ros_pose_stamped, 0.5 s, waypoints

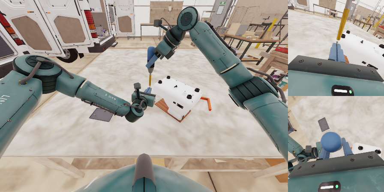R 569 -30 362, 24 56 -79, 92 -39 0, 36. L 560 -29 212, 93 -33 -14, -34 -94 0, 2. Base. Head 0 40. Camera 115 0 540, 77 0 -64, 0 -100 0
right_pose: {position: {x: 0.5692, y: -0.0298, z: 0.3622}, orientation: {x: -0.789, y: -0.521, z: -0.271, w: 0.179}}
right_gripper: {position: 0.0357}
left_pose: {position: {x: 0.5600, y: -0.0295, z: 0.2121}, orientation: {x: 0.743, y: -0.129, z: 0.647, w: 0.112}}
left_gripper: {position: 0.0018}
base: {forward: 0.0000, left: 0.0000, turn_left: 0.000}
head: {pan: 0.001, tilt: 0.698}

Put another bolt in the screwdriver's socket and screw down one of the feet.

right_pose: {position: {x: 0.5689, y: -0.0300, z: 0.3633}, orientation: {x: -0.789, y: -0.521, z: -0.271, w: 0.179}}
right_gripper: {position: 0.0262}
left_pose: {position: {x: 0.5593, y: -0.0295, z: 0.2201}, orientation: {x: 0.743, y: -0.129, z: 0.648, w: 0.112}}
left_gripper: {position: 0.0000}
base: {forward: 0.0000, left: -0.0002, turn_left: 0.000}
